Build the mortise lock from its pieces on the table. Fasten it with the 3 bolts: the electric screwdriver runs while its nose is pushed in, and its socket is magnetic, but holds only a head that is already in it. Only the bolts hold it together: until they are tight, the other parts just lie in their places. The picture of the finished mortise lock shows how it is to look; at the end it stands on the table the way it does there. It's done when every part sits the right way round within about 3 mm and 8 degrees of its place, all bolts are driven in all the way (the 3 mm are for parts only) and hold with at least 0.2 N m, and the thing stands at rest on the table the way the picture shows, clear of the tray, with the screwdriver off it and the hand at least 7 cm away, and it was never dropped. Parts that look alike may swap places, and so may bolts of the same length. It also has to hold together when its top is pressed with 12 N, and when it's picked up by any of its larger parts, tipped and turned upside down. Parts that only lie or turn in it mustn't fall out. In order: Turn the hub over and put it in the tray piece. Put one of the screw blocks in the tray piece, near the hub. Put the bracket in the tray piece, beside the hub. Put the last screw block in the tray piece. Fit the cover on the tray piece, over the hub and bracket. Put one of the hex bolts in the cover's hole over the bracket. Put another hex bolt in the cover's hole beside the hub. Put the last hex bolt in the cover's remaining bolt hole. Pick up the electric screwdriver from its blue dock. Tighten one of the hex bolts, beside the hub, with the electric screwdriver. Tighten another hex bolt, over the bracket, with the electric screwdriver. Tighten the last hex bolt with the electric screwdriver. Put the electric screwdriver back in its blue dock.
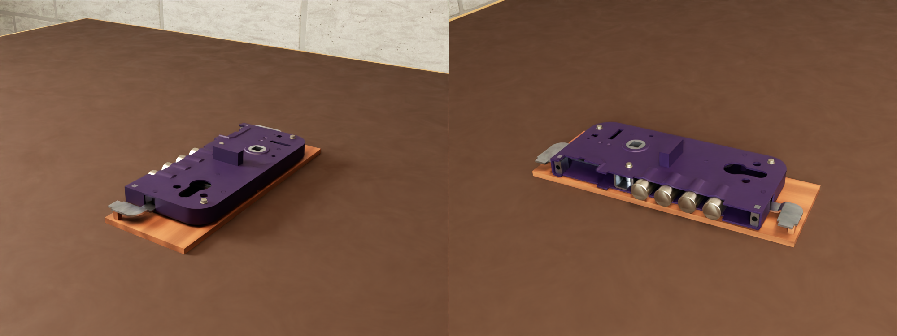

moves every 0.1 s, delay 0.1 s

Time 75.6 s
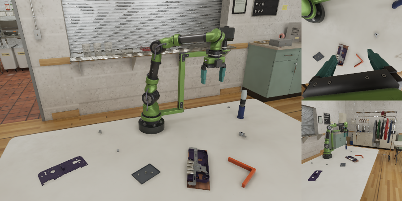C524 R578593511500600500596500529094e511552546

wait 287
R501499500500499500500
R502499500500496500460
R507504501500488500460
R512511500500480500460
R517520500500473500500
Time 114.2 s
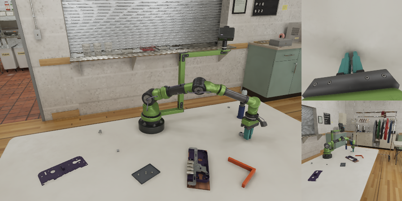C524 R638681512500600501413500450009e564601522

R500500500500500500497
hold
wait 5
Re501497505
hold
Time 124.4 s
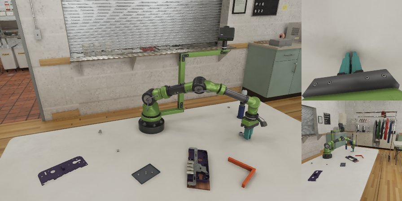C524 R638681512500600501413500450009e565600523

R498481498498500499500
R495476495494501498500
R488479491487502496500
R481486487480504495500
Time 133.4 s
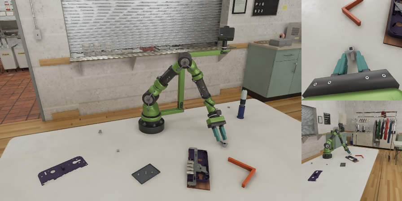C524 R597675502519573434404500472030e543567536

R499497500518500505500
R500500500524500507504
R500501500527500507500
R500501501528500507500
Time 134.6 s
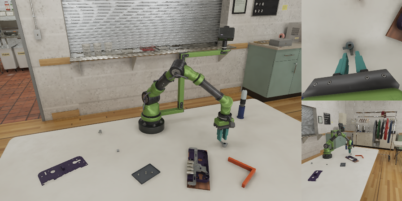C524 R597675502500600500404500471024e534573511

hold
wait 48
R500501500
R500505501
R500509502500501500500
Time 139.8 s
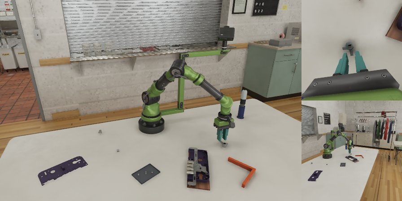C524 R597676502500600500404500471024e534573511

R500510502
R500509501
R500507501
R500504500500501500476
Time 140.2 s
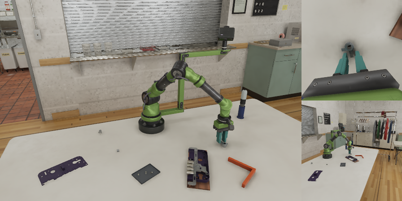C524 R597680503500600500404500472024e535575510

R500502500
hold
hold
hold
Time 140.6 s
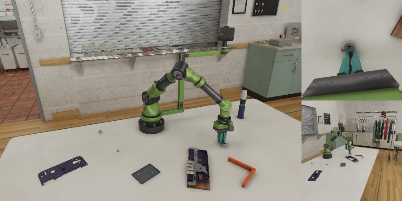C524 R597681503500600500404500473009e536576510

hold
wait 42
R500496500
R500490500
R498483498
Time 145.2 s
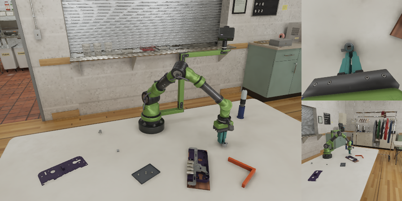C524 R597679503500600500404500473009e535575510

R496478496500501500500
R488480490500505500500
R478486483500509501500
R470494477500512501500
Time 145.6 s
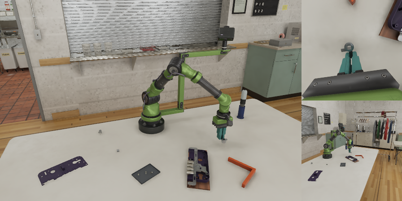C524 R592671499500600500402500480009e528570512

R466499474500514500500
R464500472500515500500
R464500472500515500500
R464500472499515500500
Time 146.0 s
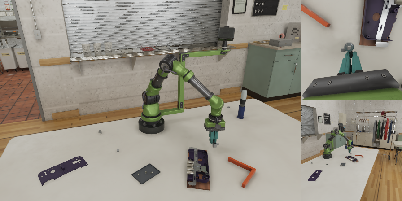C524 R578671488500600500400500499009e521567511

R464500472499514500500
R468502475500512501500
R474504480500510501500
R484505488499506500500
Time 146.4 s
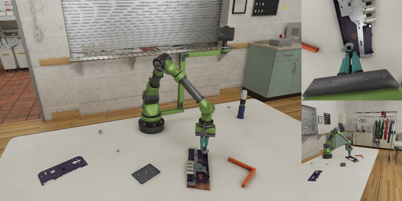C524 R564671477500600500402500519009e514565511

R492505494499503500500
hold
hold
R500500500
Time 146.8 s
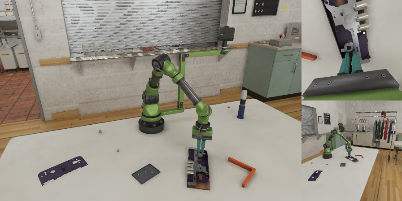C524 R561673474500600499403500523009e512565510

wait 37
R500504499501500499500
R500509499502501499500
R500511499
R500508500501500500500
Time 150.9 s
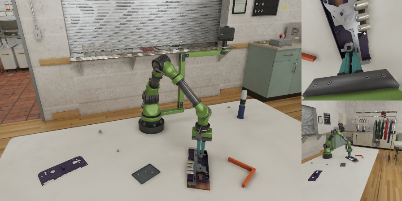C524 R561675474501600500403500524009e512566508

R500506500500499500500
R500505500499499500500
R499504500499499501500
R499503500499499501500
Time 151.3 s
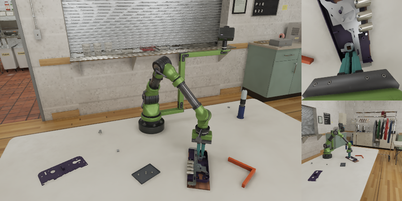C524 R561678474500600501403500523009e513568506

R500503500500499500500
hold
R500502500
hold
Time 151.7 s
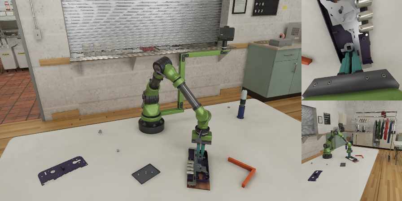C524 R560679474500600500402500522009e514568506

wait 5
R500502500500500500514
R500502500500500500504
hold
hold
hold
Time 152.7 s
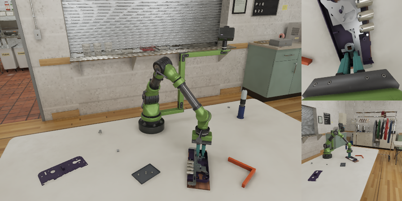C524 R560679474500600500402500522013e514568506

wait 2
R500497500
R500494500
R500491500
R500489500
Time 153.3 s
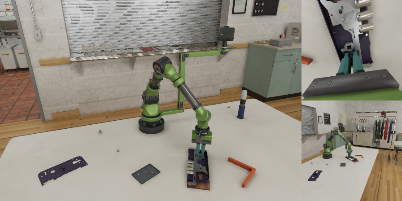C524 R560678474500600500402500522013e513568506

R500489500
R500491500
R500495500
hold
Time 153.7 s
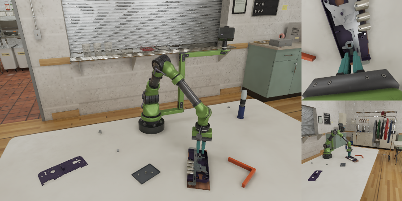C524 R560673474500600500402500522013e512566509

hold
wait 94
R500497499500502500500
R498495498500505500515
R495494496501514500500
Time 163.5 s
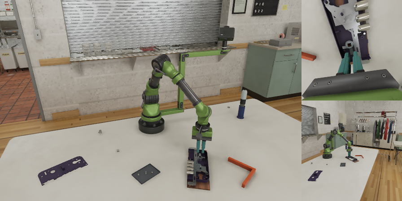C524 R560673474500600500403500523013e512566509

R491495494502524501500
R487497491502533501500
R484499489502538501500
R481500489502540502500
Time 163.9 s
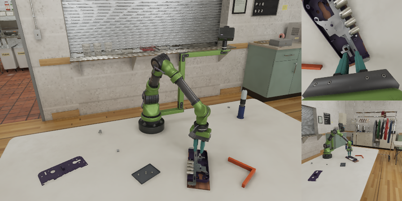C524 R557671471500600502416498554028e511565510

R480500491502541503500
R479500492502541503500
R477500492502541503500
R476500493502541504500
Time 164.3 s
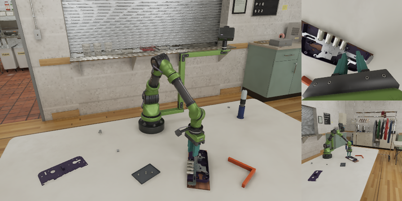C524 R547671466499600506470493595028e511564510

R475500495502540504500
R474500496502540505500
R473500497502540505500
R472501498501540505500
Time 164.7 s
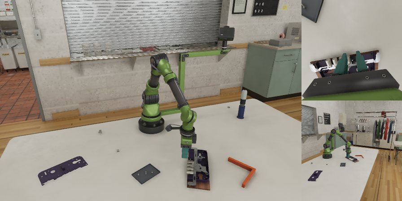C524 R536671464497599511531491595028e510564511

R470502499501540506500
R470501499501540506500
R469500500501540507500
R468500501502541507500
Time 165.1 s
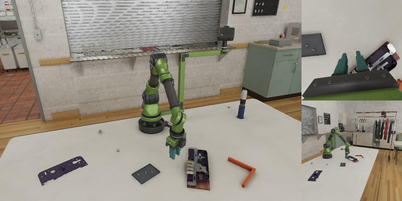C524 R523671463497599514580494559028e508563512

R469501502501540507500
R468501503501540508500
R467500504501540508500
R468500505501540509500
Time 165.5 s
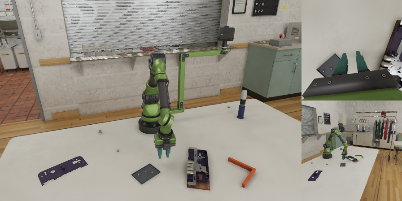C524 R510672464496598518600503510028e508563512

R469500506501540509500
R469500506501539509500
R468500507501539510500
R469500509500539511500
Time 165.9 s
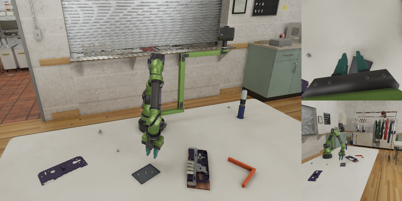C524 R496672466495597522586515451028e507563511

R470500510500539511500
R470500510500539511500
R470500511500540511500
R471500512500539512500
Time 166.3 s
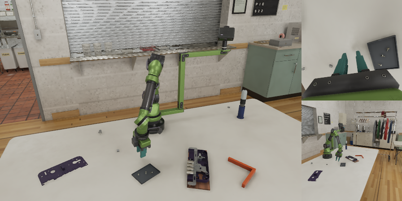C524 R481672471493596526533527409028e507564510

R471500513500539512500
R472500514500539512500
R474500514500538513500
R476501514500538513500
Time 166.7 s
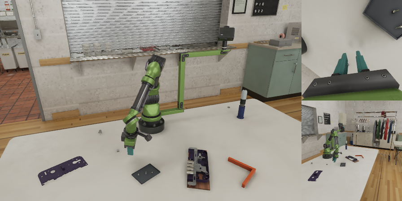C524 R469672477493595530472527408028e507566507

R476500514500538514500
R477500515500538514500
R479500516499538514500
R482501516499535514500
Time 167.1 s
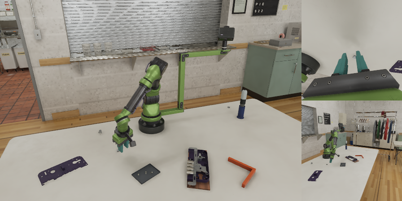C524 R458672483492594534422515440028e509570503

R486504514500530512500
R491509509500520508500
R495512505500511505500
R497511502
